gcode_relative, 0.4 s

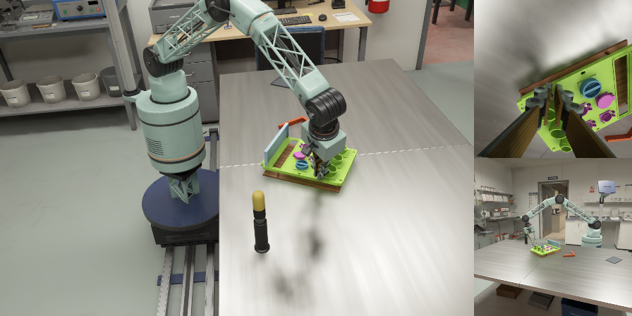R -185 -859 831, 31 16 -94, 38 88 28, 6. Base. Camera -1257 -1310 1708, 66 49 -57, 55 -83 -9

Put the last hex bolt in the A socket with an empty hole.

G91 G1 X0.4 Y-0.3 Z-1.9 A-1.6 B-1.0 C-0.5 S5.7
